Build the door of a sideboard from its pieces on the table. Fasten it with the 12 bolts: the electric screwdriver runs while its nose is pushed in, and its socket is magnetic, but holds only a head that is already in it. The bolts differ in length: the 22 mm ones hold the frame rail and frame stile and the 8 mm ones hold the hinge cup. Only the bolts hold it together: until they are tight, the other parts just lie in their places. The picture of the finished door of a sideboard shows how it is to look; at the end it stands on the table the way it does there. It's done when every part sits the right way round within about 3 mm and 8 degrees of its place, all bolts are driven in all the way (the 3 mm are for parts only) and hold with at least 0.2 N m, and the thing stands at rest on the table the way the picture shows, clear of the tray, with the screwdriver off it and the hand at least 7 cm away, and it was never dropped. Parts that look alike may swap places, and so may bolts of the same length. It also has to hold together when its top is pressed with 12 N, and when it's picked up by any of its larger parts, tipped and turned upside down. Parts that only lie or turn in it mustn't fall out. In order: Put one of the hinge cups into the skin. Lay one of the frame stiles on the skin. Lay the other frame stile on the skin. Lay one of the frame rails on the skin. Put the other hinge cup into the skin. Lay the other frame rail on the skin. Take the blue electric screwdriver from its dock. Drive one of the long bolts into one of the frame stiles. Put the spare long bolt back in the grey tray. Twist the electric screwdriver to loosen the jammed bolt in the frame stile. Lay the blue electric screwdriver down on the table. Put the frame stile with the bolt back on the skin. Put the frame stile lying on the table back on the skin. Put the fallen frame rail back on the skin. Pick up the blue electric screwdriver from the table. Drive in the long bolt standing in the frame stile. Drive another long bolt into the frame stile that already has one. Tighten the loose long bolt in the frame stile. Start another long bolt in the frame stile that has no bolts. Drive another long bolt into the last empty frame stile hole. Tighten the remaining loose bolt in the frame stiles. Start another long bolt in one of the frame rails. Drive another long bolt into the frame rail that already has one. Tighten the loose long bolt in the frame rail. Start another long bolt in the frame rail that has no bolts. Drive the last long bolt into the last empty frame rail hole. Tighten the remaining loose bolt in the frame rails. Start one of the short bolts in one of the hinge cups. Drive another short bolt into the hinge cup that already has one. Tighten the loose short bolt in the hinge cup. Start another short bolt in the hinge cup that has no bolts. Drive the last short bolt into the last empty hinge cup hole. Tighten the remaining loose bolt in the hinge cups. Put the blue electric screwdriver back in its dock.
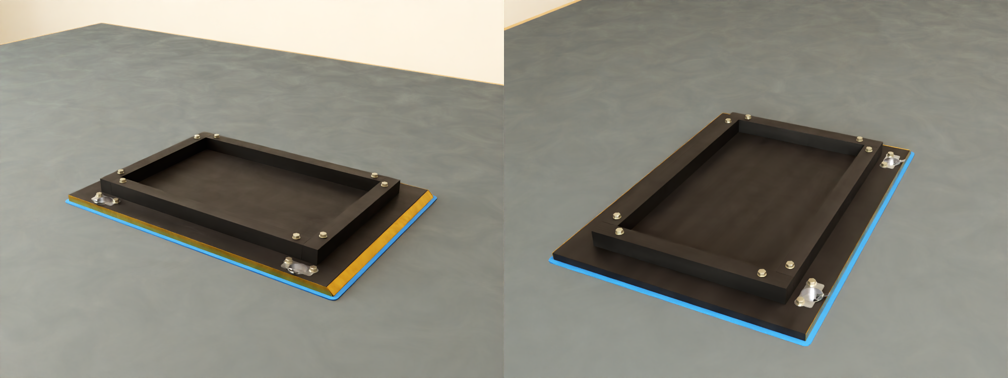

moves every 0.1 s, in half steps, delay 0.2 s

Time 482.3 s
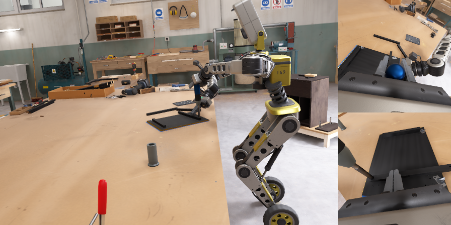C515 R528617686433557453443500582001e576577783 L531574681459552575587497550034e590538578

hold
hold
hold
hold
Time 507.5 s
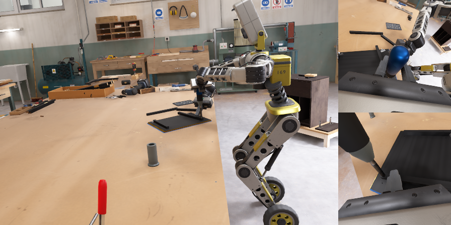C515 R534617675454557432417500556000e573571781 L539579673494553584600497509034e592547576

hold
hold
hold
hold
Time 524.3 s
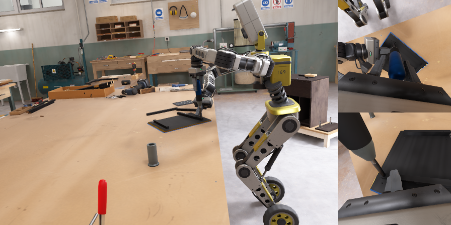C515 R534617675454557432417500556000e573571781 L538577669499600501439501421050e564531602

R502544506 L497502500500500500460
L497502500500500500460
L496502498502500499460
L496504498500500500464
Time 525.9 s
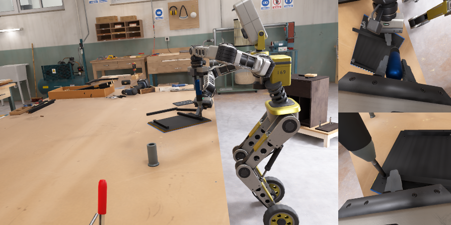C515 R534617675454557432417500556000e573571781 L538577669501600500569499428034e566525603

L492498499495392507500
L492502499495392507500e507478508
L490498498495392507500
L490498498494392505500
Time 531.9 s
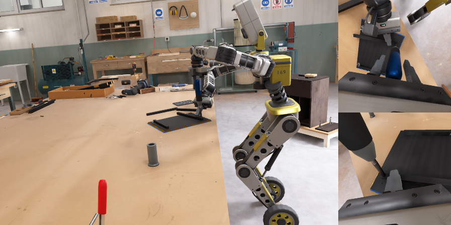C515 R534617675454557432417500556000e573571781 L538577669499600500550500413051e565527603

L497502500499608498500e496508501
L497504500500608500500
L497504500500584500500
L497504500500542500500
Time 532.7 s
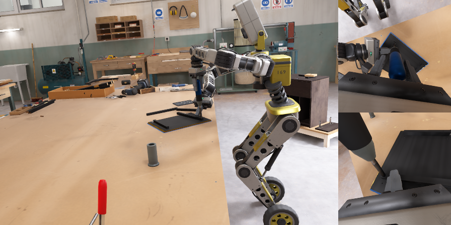C515 R534617675454557432417500556000e573571781 L538577669500600501439501421051e564531602

hold
L496502498500500500460
L496502498500500500460
L497502500502500499463
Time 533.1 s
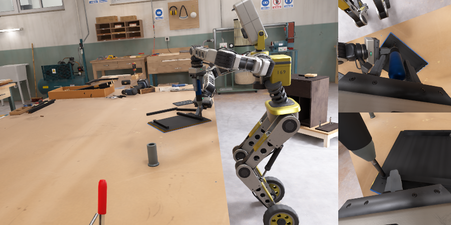C515 R534617675454557432417500556000e573571781 L538577669500600501439501421051e564531602

hold
L494502500497484503500
L494502500495444504500
L494498500494408502500e504480505
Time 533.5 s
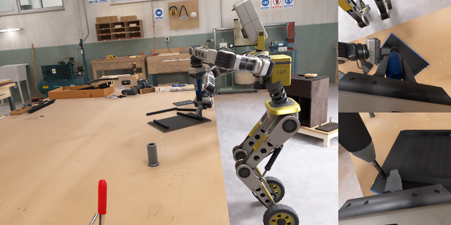C515 R534617675454557432417500556000e573571781 L538577669502600503439503421034e564531602

L494498500495394504500
L494498500495392504500
L494498500495392504500e504480505
L494498500495392504500
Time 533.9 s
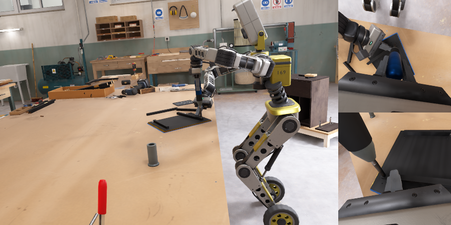C515 R534617675454557432417500556000e573571781 L538577669501600502491502400034e565529602

L494500500495392504500
L493500498498392504500e504482502
L494502500498392504500
L493498501498392504500
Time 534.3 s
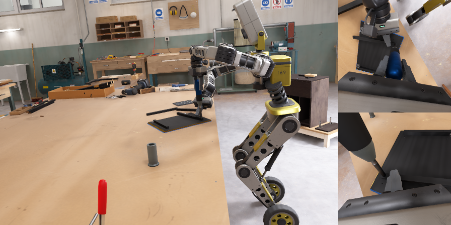C515 R534617675454557432417500556000e573571781 L538577669501600500557499418035e565526603

L492498499497392505500e507480505
L492498499498392507500
L492498499495392507500
L492500499494392508500e507476508
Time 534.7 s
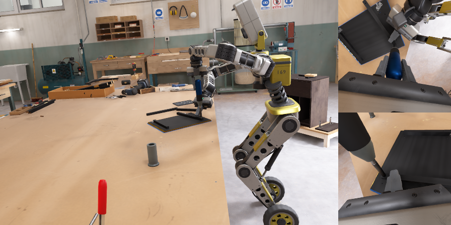C515 R534617675454557432417500556000e573571781 L538577669503600500600497492034e566523604

L492502499492392507500
L492502497492392507500
L497502500500540500500
hold
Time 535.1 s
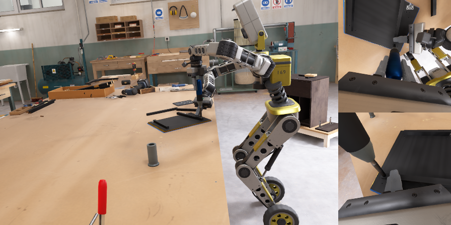C515 R534617675454557432417500556000e573571781 L538577670504600501576497565035e567520604

hold
hold
hold
hold
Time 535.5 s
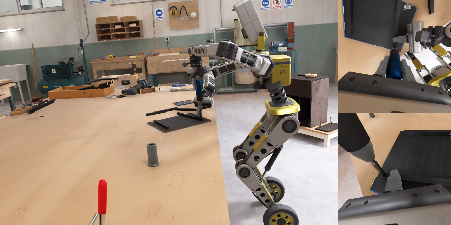C515 R534617675454557432417500556000e573571781 L538577670504600502586496552034e567522603

hold
L497500497
hold
hold
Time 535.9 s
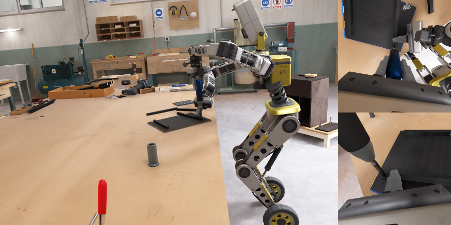C515 R534617675454557432417500556000e573571781 L538577670503600502586496551035e567522603

hold
L499504498
L499502498
hold
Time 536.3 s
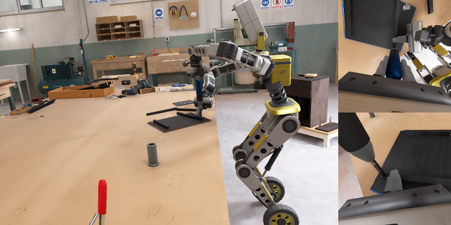C515 R534617675454557432417500556000e573571781 L538577670503600502586496551034e567522603

hold
hold
hold
hold
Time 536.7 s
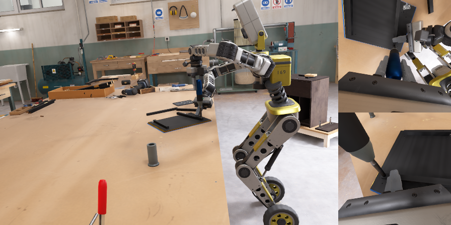C515 R534617675454557432417500556000e573571781 L538577670503600502586496551034e567522603

hold
L499502498
L499504498
hold
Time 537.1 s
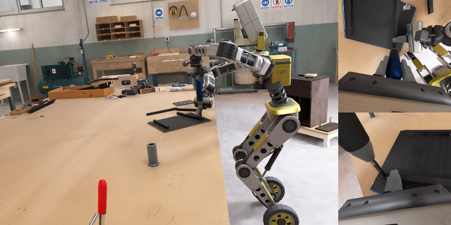C515 R534617675454557432417500556000e573571781 L538577670503600503586496551034e567522603

L499502498
hold
hold
hold
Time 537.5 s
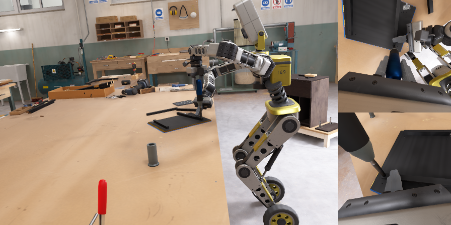C515 R534617675454557432417500556000e573571781 L538577670503600502586496551034e567522603

hold
hold
hold
hold
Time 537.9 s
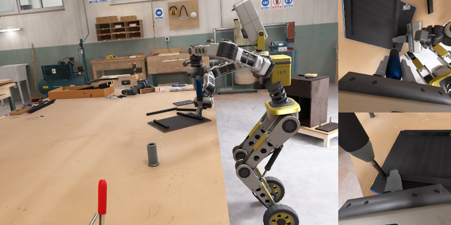C515 R534617675454557432417500556000e573571781 L538577670503600503586496551034e567522603

hold
hold
hold
hold
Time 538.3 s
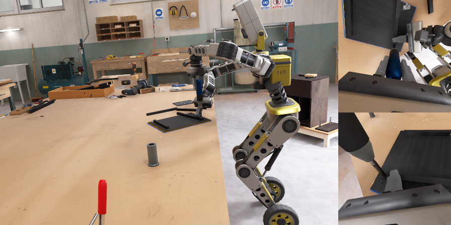C515 R534617675454557432417500556000e573571781 L538577670503600502586496551035e567522603

hold
hold
hold
hold
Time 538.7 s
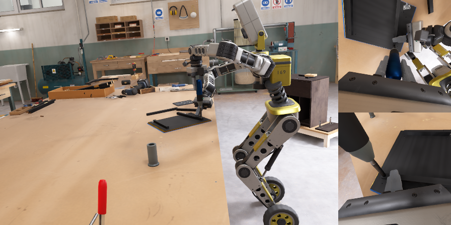C515 R534617675454557432417500556000e573571781 L538576670503600502586496551035e567522603

hold
hold
hold
hold
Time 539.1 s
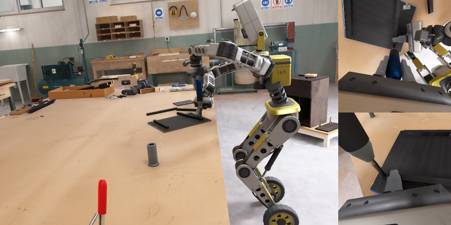C515 R534617675454557432417500556000e573571781 L538576670503600502586496551034e567522603

hold
L496504498
hold
hold
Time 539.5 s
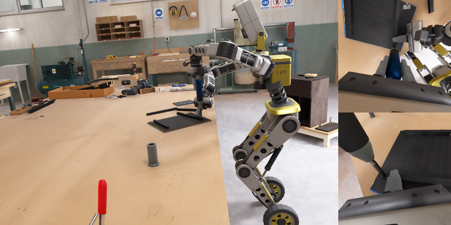C515 R534617675454557432417500556000e573571781 L538576670503600502586496551035e567522603

hold
hold
hold
hold
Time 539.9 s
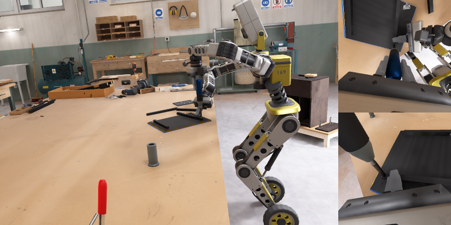C515 R534617675454557432417500556000e573571781 L538576670503600502586496551034e567522603

L499504498
hold
hold
hold
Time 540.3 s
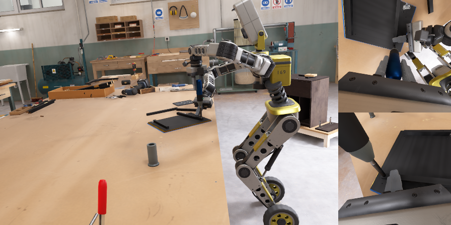C515 R534617675454557432417500556000e573571781 L538577670503600502586496551034e567522603

L499506498
L499504498
Le501492504
hold
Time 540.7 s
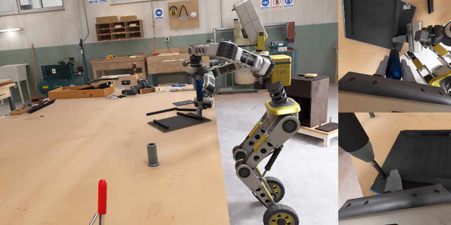C515 R534617675454557432417500556000e573571781 L538577670503600502586496551035e567522603

hold
hold
hold
L497504500
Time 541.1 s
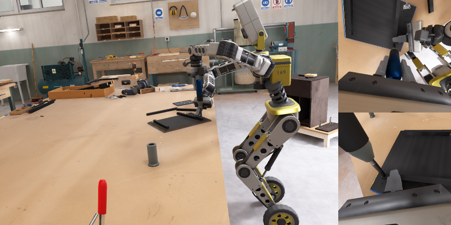C515 R534617675454557432417500556000e573571781 L538576669503600502586496551034e567521603

hold
hold
hold
L499506498
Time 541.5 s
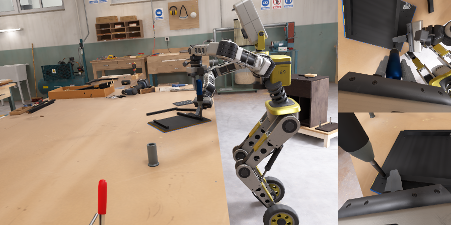C515 R534617675454557432417500556000e573571781 L538576670504600502586496551034e567521604

L497504500
hold
hold
L497504497
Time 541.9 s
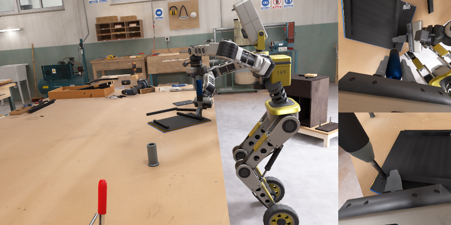C515 R534617675454557432417500556000e573571781 L538577670504600502586496551034e567521603

R504546507
L497506497
L497504500
hold
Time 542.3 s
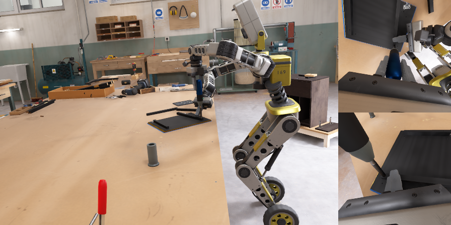C515 R534617675454557432417500556000e573571781 L538576670503600502586496551035e567521604

hold
hold
hold
hold
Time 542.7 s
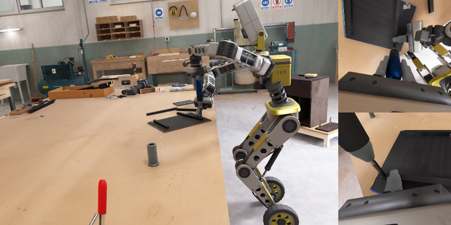C515 R534617675454557432417500556000e573572781 L538577670504600502586496551034e567521604

hold
hold
hold
hold
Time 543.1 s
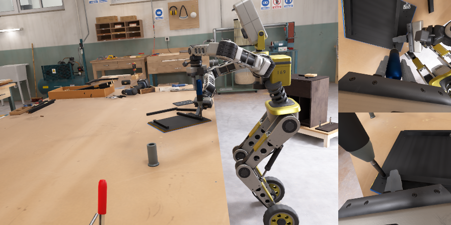C515 R534617675454557432417500556000e573572781 L538577670504600501586496551034e567521604

hold
hold
L499506498
L499502498
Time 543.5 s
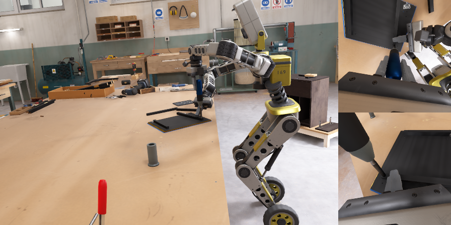C515 R534617675454557432417500556000e573572781 L538577670504600501586496551035e567521604

hold
hold
hold
hold
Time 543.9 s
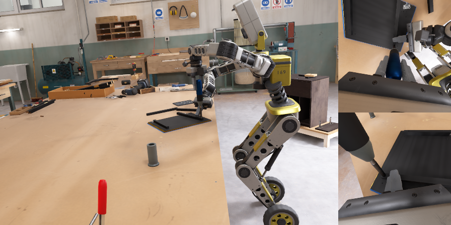C515 R534617675454557432417500556000e573572781 L538577669504600502586496551034e567521603

hold
hold
L497506500
L497502500
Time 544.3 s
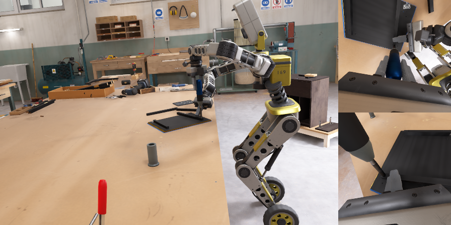C515 R534617675454557432417500556000e573572781 L538577669504600501586496551034e567521604

hold
hold
hold
hold
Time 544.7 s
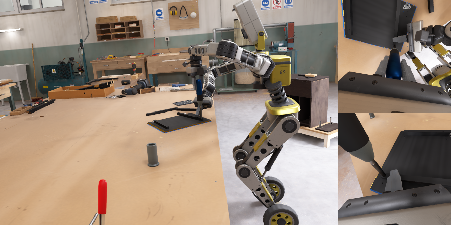C515 R534617675454557432417500556000e573572781 L538577670504600501586496551034e567521604

hold
L500504500
L500502500
hold
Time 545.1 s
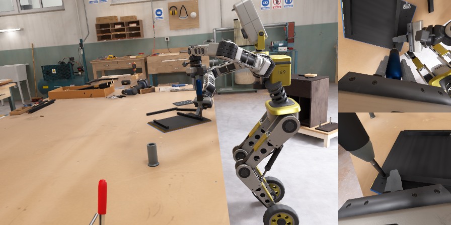C515 R534617675454557432417500556000e573572781 L538577669505600502586495551035e567521604

hold
hold
hold
hold
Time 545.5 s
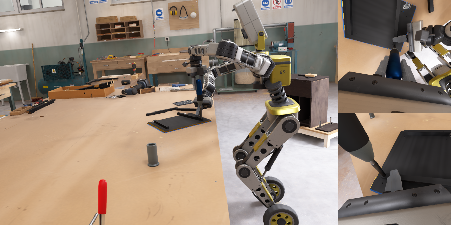C515 R534617675454557432417500556000e573572781 L538577670504600501586496551034e567521604

hold
hold
L497504500498500501520
hold
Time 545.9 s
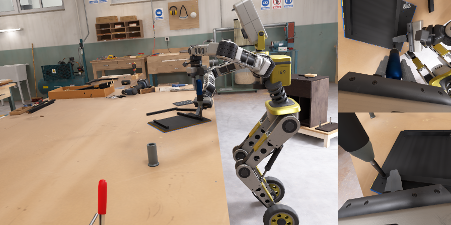C515 R534617675454557432417500556000e573572781 L538577669504600501586496551034e567521604

L497504500498500501500
R502546509
L497502500498516501500
L500504500498556504500
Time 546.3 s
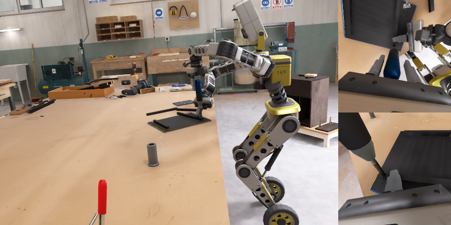C515 R534617675453557432417500556000e573572781 L539577670504600501586496551054e567521604

L501506502497590505500
L503508500498604504500e497508497
L504508502500606500500
L504508502500606500500
